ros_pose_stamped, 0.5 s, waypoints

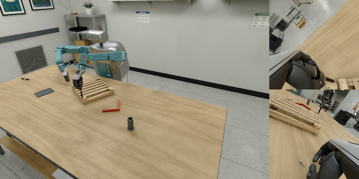R 521 -179 23, -16 18 -97, 69 72 2, 0, tips 17 36 107, 18 59 108, 6 44 74. L 728 231 164, -10 2 -99, -99 -13 10, 25, tips 20 -27 123, 23 -68 124, 6 -67 124. Base. Camera 1486 1180 761, -75 -45 -49, -50 87 -2
right_pose: {position: {x: 0.5205, y: -0.1791, z: 0.0231}, orientation: {x: -0.368, y: -0.922, z: -0.053, w: 0.110}}
right_gripper: {position: 0.0004}
right_thumb: {thumb_x: 0.0173, thumb_y: 0.0358, thumb_z: 0.1067}
right_index: {index_x: 0.0184, index_y: 0.0586, index_z: 0.1077}
right_middle: {middle_x: 0.0058, middle_y: 0.0438, middle_z: 0.0740}
left_pose: {position: {x: 0.7277, y: 0.2306, z: 0.1643}, orientation: {x: 0.749, y: -0.660, z: -0.045, w: 0.025}}
left_gripper: {position: 0.0251}
left_thumb: {thumb_x: 0.0199, thumb_y: -0.0272, thumb_z: 0.1234}
left_index: {index_x: 0.0234, index_y: -0.0676, index_z: 0.1244}
left_middle: {middle_x: 0.0062, middle_y: -0.0669, middle_z: 0.1242}
base: {forward: 0.0000, left: 0.0000, turn_left: 0.000}

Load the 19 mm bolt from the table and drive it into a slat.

right_pose: {position: {x: 0.5206, y: -0.1787, z: 0.0228}, orientation: {x: -0.368, y: -0.922, z: -0.052, w: 0.110}}
right_gripper: {position: 0.0000}
right_thumb: {thumb_x: 0.0173, thumb_y: 0.0356, thumb_z: 0.1068}
right_index: {index_x: 0.0180, index_y: 0.0590, index_z: 0.1079}
right_middle: {middle_x: 0.0067, middle_y: 0.0439, middle_z: 0.0730}
left_pose: {position: {x: 0.7265, y: 0.2317, z: 0.1720}, orientation: {x: 0.748, y: -0.662, z: -0.044, w: 0.023}}
left_gripper: {position: 0.0103}
left_thumb: {thumb_x: 0.0200, thumb_y: -0.0592, thumb_z: 0.1100}
left_index: {index_x: 0.0214, index_y: -0.0522, index_z: 0.1202}
left_middle: {middle_x: 0.0056, middle_y: -0.0530, middle_z: 0.1178}
base: {forward: 0.0000, left: -0.0003, turn_left: 0.001}
